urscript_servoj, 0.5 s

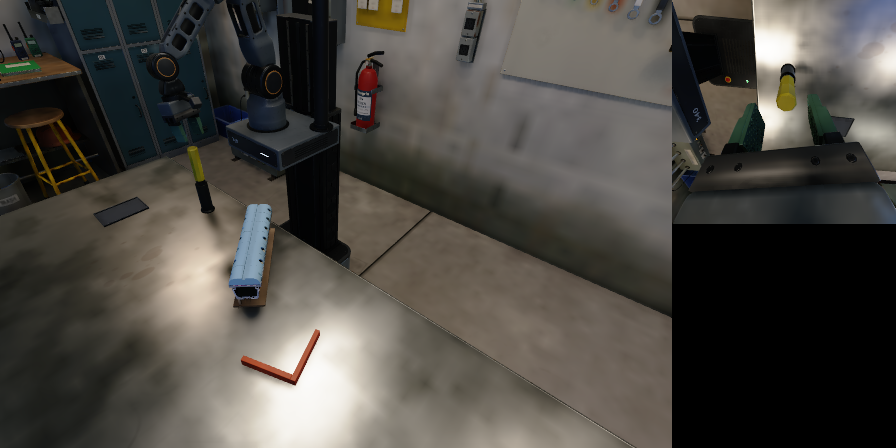R joints -1 6 128 15 50 66, 387 43 1042, -5 19 -98, 97 26 0, 55. Torso joints 565. Base. Camera 835 1017 1476, -60 -51 -62, -66 75 2
servoj([-0.0167, 0.1123, 2.2309, 0.2634, 0.8686, 1.1540])
rq_move(107)
set_torso([0.565])
set_base([0.000, 0.000, 0.0000])

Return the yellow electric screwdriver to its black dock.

halt
